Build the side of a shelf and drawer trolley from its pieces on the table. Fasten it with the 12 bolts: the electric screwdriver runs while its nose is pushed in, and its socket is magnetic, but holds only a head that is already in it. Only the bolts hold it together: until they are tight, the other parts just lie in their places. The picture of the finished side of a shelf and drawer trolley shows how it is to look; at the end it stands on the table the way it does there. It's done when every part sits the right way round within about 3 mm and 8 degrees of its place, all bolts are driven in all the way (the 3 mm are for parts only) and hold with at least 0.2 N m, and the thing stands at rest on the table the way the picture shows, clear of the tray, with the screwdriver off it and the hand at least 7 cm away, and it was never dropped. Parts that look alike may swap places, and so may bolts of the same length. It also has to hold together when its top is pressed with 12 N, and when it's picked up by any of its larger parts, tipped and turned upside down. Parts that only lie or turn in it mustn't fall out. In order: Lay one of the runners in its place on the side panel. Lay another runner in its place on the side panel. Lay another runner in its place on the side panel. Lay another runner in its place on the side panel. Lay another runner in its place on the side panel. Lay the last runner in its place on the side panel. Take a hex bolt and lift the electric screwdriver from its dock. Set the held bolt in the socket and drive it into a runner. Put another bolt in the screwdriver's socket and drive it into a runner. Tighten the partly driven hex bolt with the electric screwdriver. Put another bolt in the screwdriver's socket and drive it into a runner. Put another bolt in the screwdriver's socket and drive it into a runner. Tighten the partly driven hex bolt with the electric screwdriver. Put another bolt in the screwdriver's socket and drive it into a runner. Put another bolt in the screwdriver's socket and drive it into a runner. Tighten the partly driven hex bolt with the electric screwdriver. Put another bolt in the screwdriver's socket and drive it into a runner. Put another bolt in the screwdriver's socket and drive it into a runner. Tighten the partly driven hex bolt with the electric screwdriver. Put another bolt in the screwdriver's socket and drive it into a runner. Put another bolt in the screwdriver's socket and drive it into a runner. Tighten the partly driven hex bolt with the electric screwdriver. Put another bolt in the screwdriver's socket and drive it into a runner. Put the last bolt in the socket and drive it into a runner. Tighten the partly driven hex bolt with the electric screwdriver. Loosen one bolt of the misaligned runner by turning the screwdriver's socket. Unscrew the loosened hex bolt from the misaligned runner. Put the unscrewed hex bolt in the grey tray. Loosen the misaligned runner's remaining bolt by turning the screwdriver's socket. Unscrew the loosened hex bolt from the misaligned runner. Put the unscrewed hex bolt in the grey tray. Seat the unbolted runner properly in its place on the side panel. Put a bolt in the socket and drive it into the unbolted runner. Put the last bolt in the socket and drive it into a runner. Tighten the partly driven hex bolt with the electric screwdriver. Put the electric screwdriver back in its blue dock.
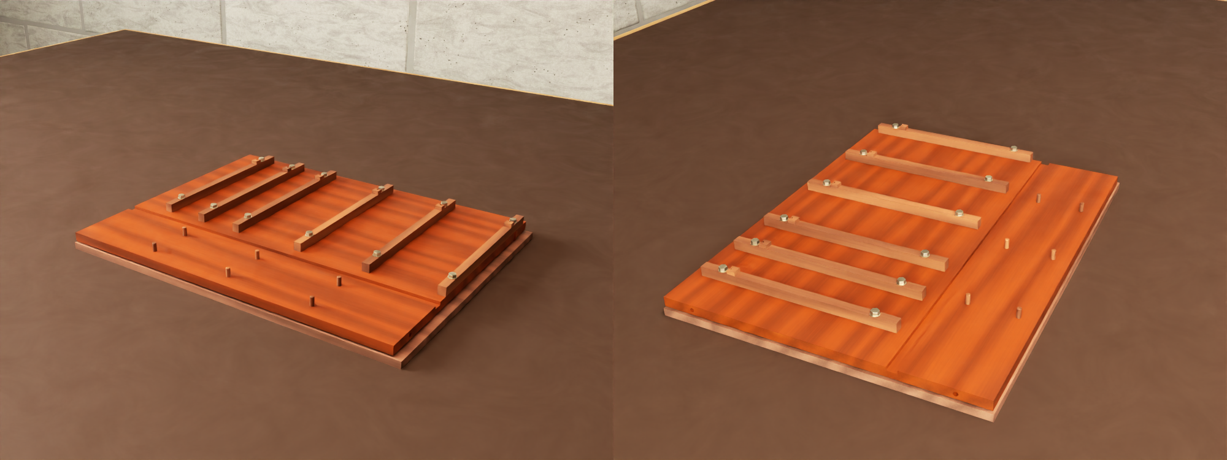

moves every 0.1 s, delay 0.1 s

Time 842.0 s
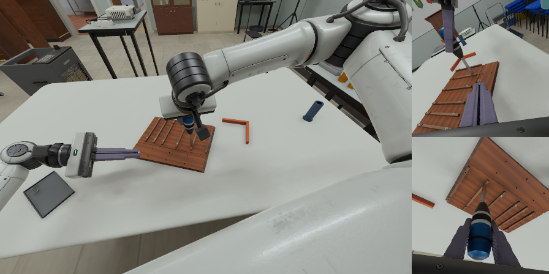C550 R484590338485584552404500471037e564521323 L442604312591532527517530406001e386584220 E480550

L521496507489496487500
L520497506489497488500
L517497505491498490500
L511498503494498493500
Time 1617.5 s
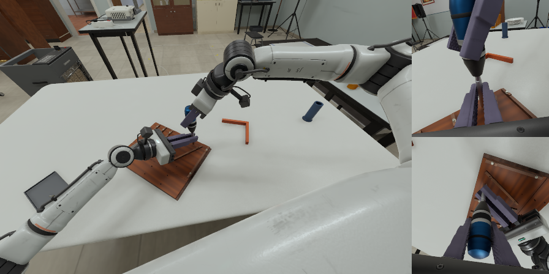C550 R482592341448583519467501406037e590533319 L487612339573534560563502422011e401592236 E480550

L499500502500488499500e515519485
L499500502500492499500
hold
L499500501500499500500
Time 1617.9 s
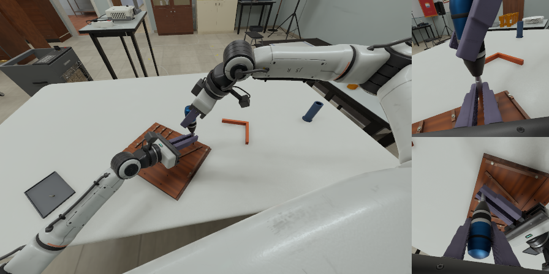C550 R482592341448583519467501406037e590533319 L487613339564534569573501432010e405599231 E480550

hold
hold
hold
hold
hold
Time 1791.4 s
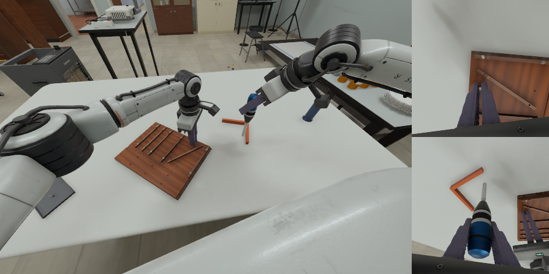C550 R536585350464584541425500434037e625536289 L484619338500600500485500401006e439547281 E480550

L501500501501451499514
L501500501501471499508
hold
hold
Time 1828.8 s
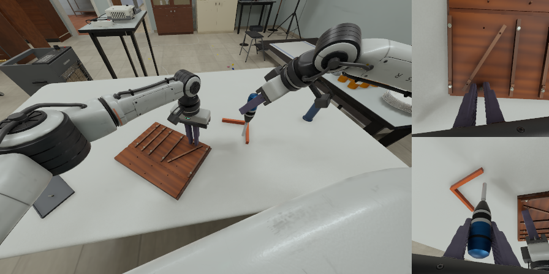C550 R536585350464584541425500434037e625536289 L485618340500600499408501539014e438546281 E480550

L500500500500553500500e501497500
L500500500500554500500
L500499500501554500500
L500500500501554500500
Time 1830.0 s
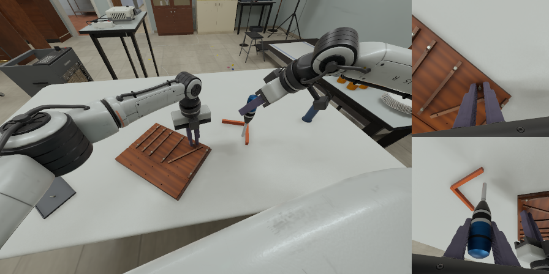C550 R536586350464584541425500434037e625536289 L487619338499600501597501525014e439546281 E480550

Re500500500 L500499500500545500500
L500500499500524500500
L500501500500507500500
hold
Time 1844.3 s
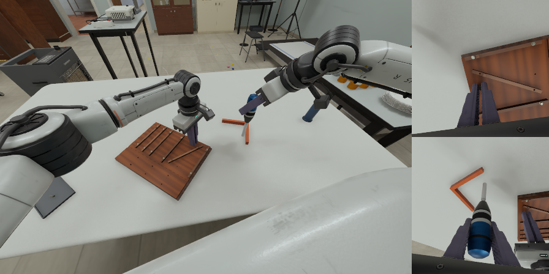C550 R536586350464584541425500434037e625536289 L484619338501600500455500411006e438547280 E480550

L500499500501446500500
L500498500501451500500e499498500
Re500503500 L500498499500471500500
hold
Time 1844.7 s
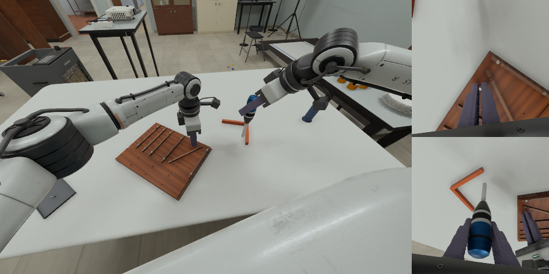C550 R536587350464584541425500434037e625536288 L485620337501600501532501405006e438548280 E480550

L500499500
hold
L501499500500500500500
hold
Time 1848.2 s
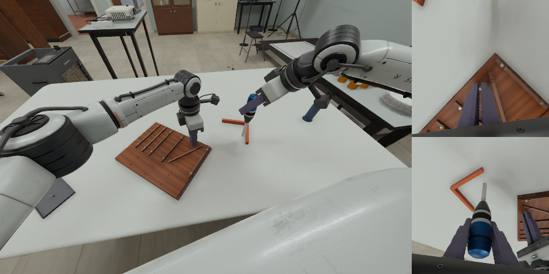C550 R536585350464584541425500434037e625536289 L485619337501600501539500408006e438548280 E480550

L501499500500500500514
L501499500500500500508
hold
hold
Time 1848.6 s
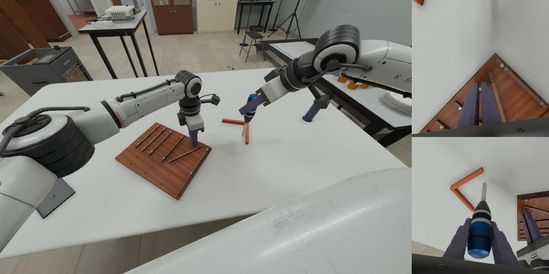C550 R536585350464584541425500434037e625536289 L485619337500600500539500408009e439548280 E480550

hold
hold
hold
L499500499500500500504
hold
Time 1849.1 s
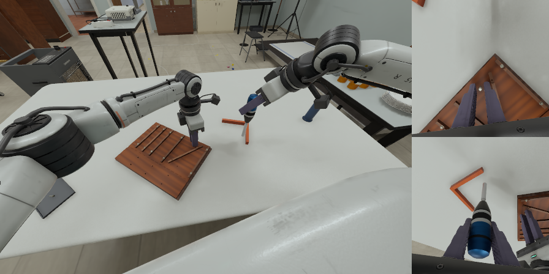C550 R536585350464584541425500434037e625536289 L485619337500600501539500408014e439548280 E480550

L500500500
hold
hold
L500500500500512500500e499496500
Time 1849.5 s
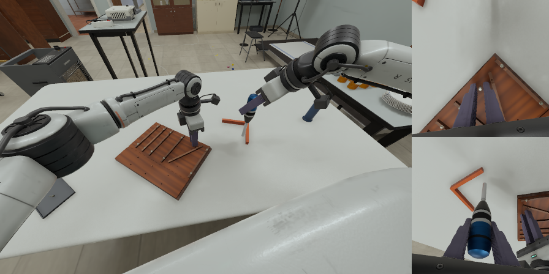C550 R536585350464584541425500434037e625536289 L485619337500600501539500408014e439548280 E480550

L500500500500534500500
L499499500500549500500
L499499499500554500500
L500500499500554500500e499497500
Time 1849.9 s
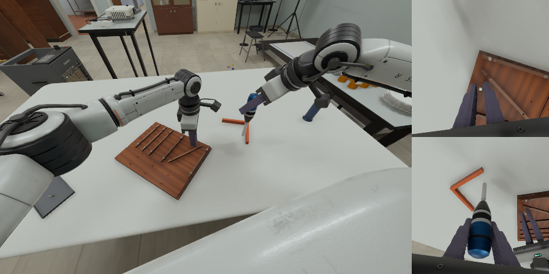C550 R536585350464584541425500434037e625536289 L484618338501600500485500401014e438547281 E480550

L501500500500554500500
L500499500500554500500
L500500500500554500500
L500500500500554500500e502498500
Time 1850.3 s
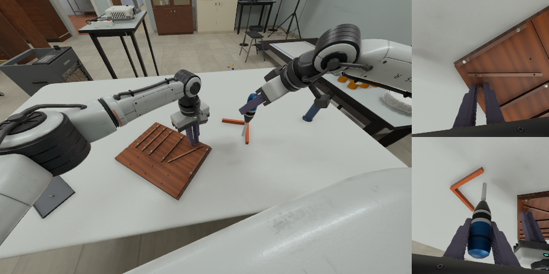C550 R536585350464584541425500434037e625536289 L484618339501600500417501444014e438546281 E480550

Re500498500 L500500500500554500500
L500501500500554500500
L499501500500553500500e501498501
L500499500500553500500
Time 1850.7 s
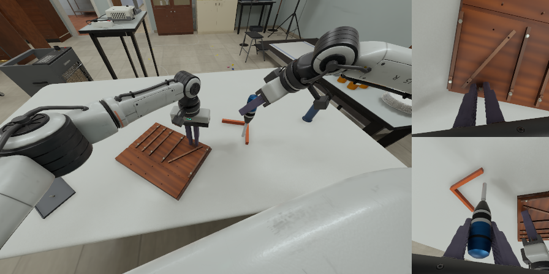C550 R536586350464584541425500434037e625536289 L485619340501600499403501524014e438547280 E480550

L500499500500554500500
L500500500500554501500
L500500500500554500500
L500500499500554500500e499497500
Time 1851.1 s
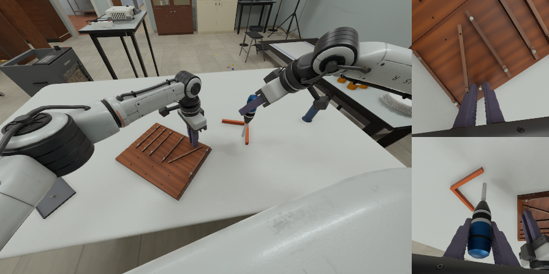C550 R536586350464584541425500434037e625536289 L487619340499600499452501588014e439547281 E480550

L499500500501554500500
L500499500500554500500
L500499500500554500500
L500500500500554500500e499497500
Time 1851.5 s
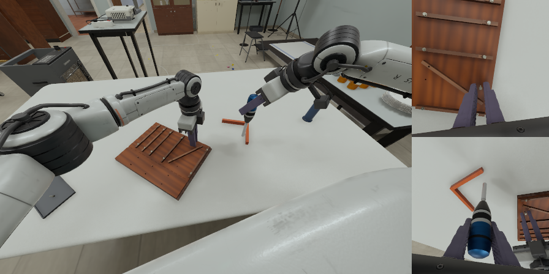C550 R536585350464584541425500434037e625536289 L487619339499600499532501595014e439546281 E480550

Re500500500 L500500500500553500500
L500499500500553500500
L500499500500554500500
L500501500500554500500
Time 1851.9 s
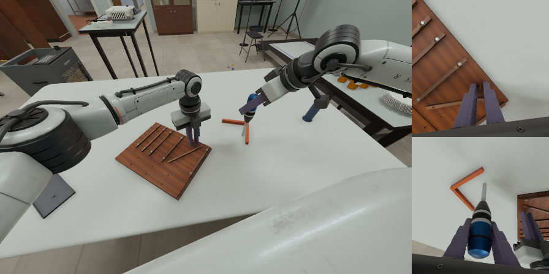C550 R536585350464584541425500434037e625536289 L487619338499600500591501541014e439545281 E480550

L500501500500554499500
L500500500500542499500
L500500500500519500500
L500500500
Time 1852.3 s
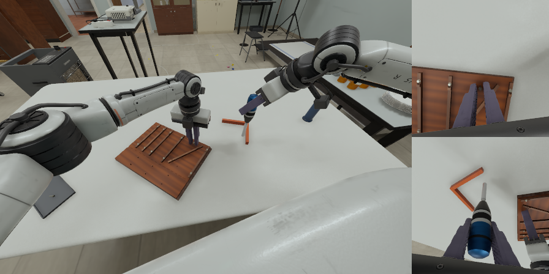C550 R536585350464584541425500434037e625536289 L486619337500600501596500474014e439546281 E480550

L500500500500500500500
L499500500500500500486
hold
hold
hold
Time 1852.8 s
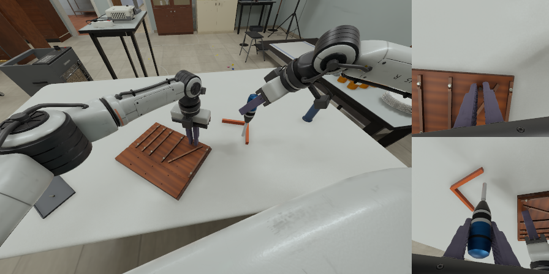C550 R536585350464584541425500434037e625536289 L486619337500600501596500473006e439546281 E480550

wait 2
L500499500
L500498500
L500497500500488500500e499495500
L500497500501466500500
L500498500500451500500
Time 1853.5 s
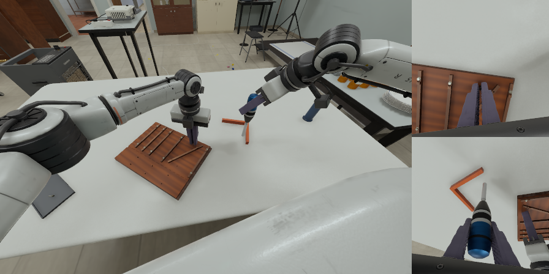C550 R536585350464584541425500434037e625536289 L486618337500600501599500488006e439545281 E480550

L500498499500447500500
L500498499500446500500e501498500
Re500497500 L500498499500446500500
L499499500500446500500
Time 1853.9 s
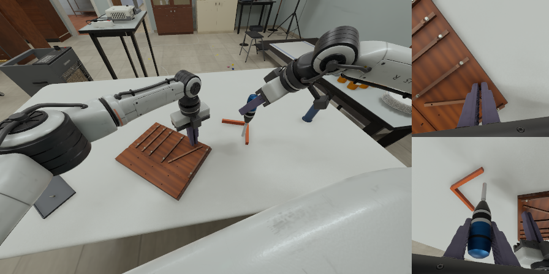C550 R536586350464584541425500434037e625537289 L487619338499600500577500564006e438547280 E480550

L499500499500446501500e500499500
L499497500500446501500
L500498499500446500500
L500499500500446500500e500499500
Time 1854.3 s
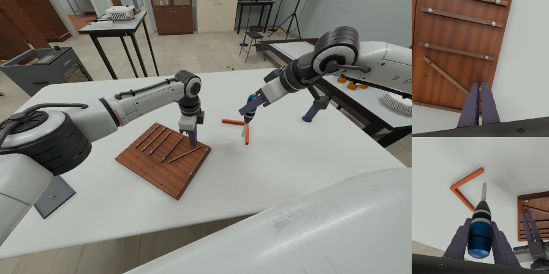C550 R536586350464584541425500434037e625536289 L487619339499600500505500600006e439546281 E480550

L500499500500447500500
L500498500500447500500
L500498499500446500500
L500498499500446500500e500498500
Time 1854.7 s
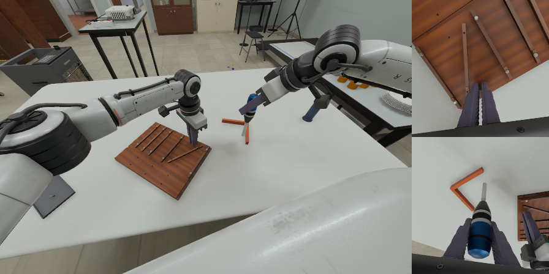C550 R536585350464584541425500434037e625536289 L486618340499600499430500571006e438546281 E480550

L500499500500446500500
L500499500500446499500
L501501500500446499500e499500500
L500500500500446500500
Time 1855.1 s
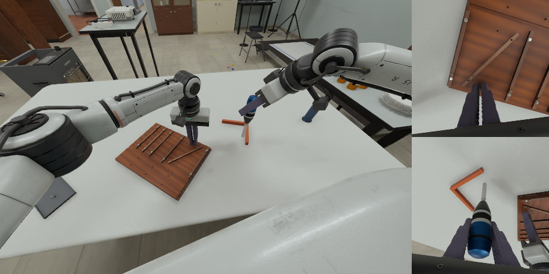C550 R536586350464584541425500434037e625536289 L485619340501600499400501496006e438547280 E480550

L500500499500447500500
L500500499500447500500
L499500500500446500500e500499500
L500500500500446499500
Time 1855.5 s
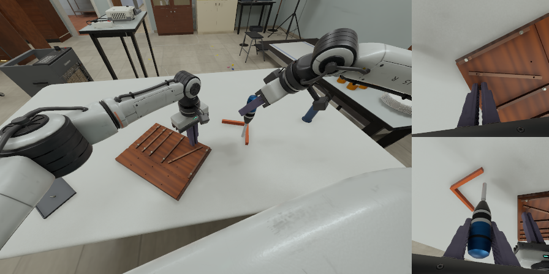C550 R536586350464584541425500434037e625537289 L484619339501600500435500424006e438548280 E480550

L500500500500446499500
L500501500500446500500e501500501
L500500500500446500500
L501499500500459500500
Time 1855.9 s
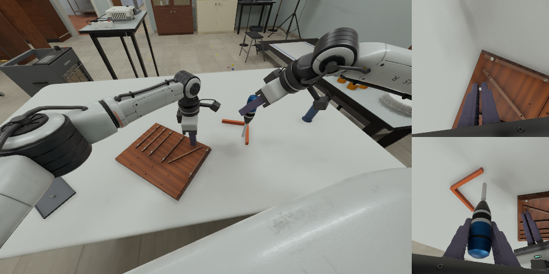C550 R536586350464584541425500434037e625536289 L484619338501600501513501401006e438547280 E480550

L500499500500481500500
L500500500
hold
L500500500500500500500
hold
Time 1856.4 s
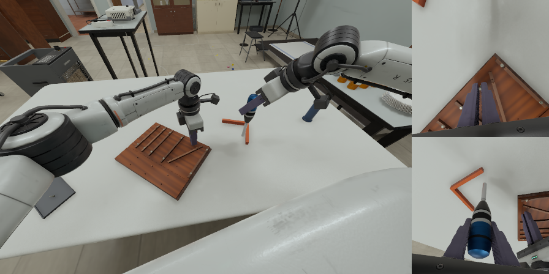C550 R536585350464584541425500434037e625536289 L485618338501600501539500408006e438547280 E480550

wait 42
L500499500
hold
L500498499
L500498499
L500498500500499500500
L500498500
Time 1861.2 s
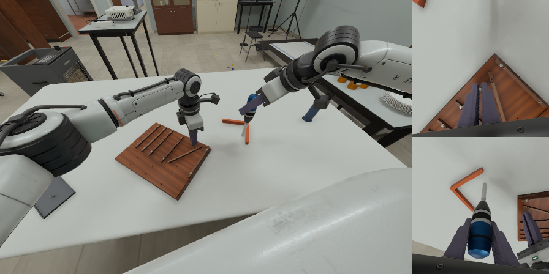C550 R536585350464584541425500434037e625536289 L485618337501600501539501408006e438547280 E480550

hold
hold
hold
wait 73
L500495500
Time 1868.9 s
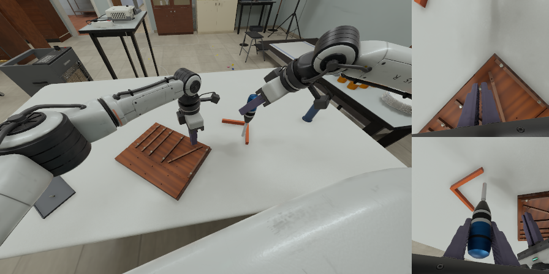C550 R536585350464584541425500434037e625536289 L485617337501600501540500408006e438547280 E480550

L499486500
L490480496500501502500
L477479490500502504500e478484498
L463485486500503506500
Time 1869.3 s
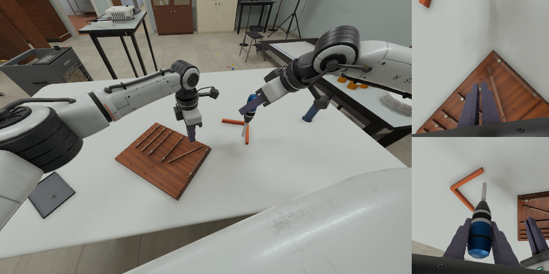C550 R536586350464584541425500434037e625536289 L482611336499600501539502408006e436544280 E480550

L452496482499504507500
L448502481498505508500
L447502481498505509500e465494488
L447502481499505509500
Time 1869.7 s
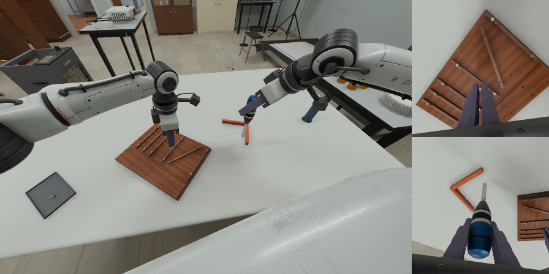C550 R536586350464584541425500434037e625536289 L461610328488599501532505405006e420541276 E480550

L448503480499504509500
L449503480498504509500
L450502481498504509500e472493483
Re500502501 L449501481498504509500
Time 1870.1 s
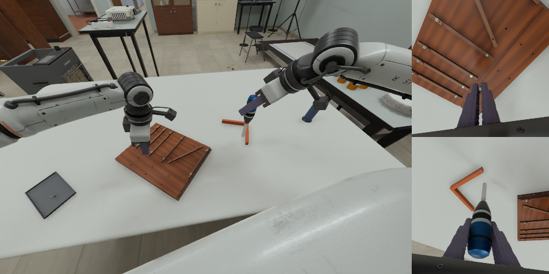C550 R536586350464584541425500434037e625537289 L439611319475597501524507403006e404539269 E480550

L449501481498504509500e474494480
L449501481498504509500
L450501481498504509500
L450503480498504509500
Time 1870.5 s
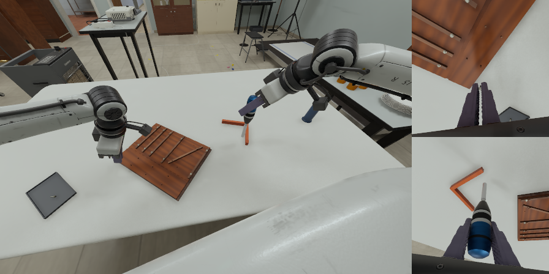C550 R536587350464584541425500434037e625537289 L416611310462592501517508402006e392537259 E480550

L448502482498504509500e479495475
Re500503501 L447501482497504509500
L448500480497504509500
L449501479498504508500
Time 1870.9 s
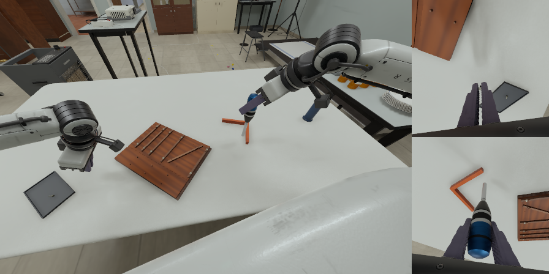C550 R536585350464583541425500434037e625537289 L393611301450587500509506401006e383534248 E480550

L449504479498504508500
L449503481497503509500
L451502482497503509500
L459506486498503508500e492502481
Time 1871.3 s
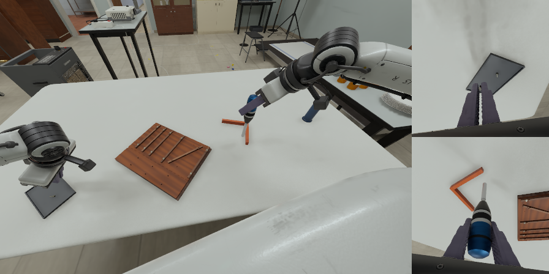C550 R536586350464584541425500434037e625537289 L371613292440580500503502400006e376535235 E480550

L470513490498502506500
L482517495499501504500
L492518498
L498513499
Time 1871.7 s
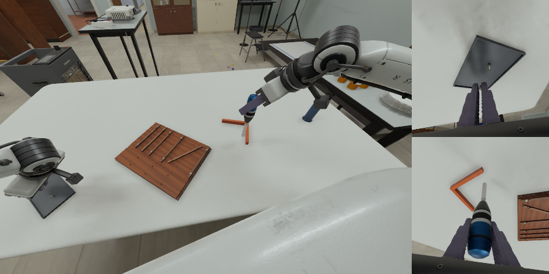C550 R536585350464584541425500434037e625537289 L360618288434575499500500400006e373536229 E480550

hold
L501501500
hold
hold
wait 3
